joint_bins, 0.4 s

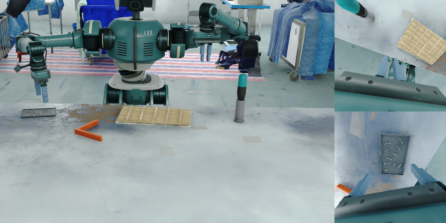R joints 80 76 -75 103 -88 95 90, 423 -396 84, 1 5 -100, -89 -46 -3, 109. L joints 121 66 -91 108 -68 112 55, 378 316 257, 0 0 -100, 15 -99 0, 16. Torso joints 254. Base. Camera 2244 73 705, -94 4 -35, 3 100 3

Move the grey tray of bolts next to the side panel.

121 127 124 123 116 124 174 253 128 128 128 128 128 128 128 37 128 128 128 128
